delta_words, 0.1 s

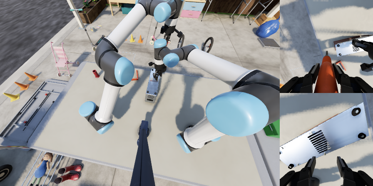R 162 627 509, 14 98 -11, 65 0 76, 54. L 202 460 695, 1 100 0, -44 0 -90, 42. Camera 846, 0 87 49, 100 0 0

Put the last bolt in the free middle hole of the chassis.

R right 31 up 21 near 4 tipaway 0 open 12 L left 2 up 1 near 9 close 9
